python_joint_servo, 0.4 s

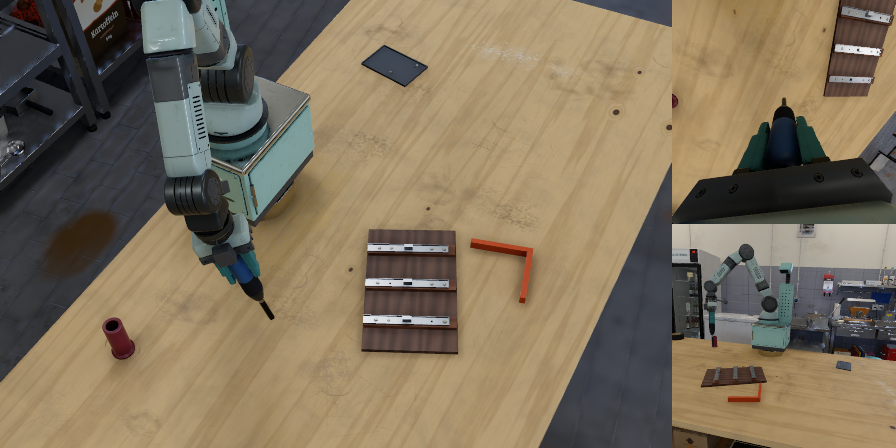R joints 67 22 10 121 14 38 -18, 244 -339 250, 17 12 -98, 75 63 21, 35. Camera 917 -1001 1465, -37 53 -77, 86 51 -6
arm.servo_j([1.171, 0.386, 0.176, 2.120, 0.239, 0.668, -0.322])
arm.gripper.move(0.035)

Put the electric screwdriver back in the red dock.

arm.servo_j([1.299, 0.371, 0.076, 2.047, 0.144, 0.773, -0.460])
arm.gripper.move(0.000)
